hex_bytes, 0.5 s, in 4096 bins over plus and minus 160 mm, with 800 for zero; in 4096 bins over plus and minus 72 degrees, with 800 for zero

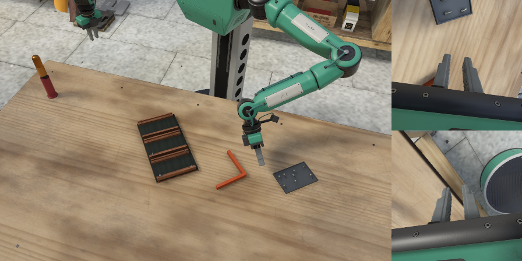R -495 962 1389, 0 100 0, 68 0 74, 18. L 250 1038 708, 29 78 -56, -6 -57 -82, 20. Base. Camera 1122, 0 77 64, 100 0 0

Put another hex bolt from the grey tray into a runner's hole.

800800800800800800D5CADD7B893D767836B5CD23800800800
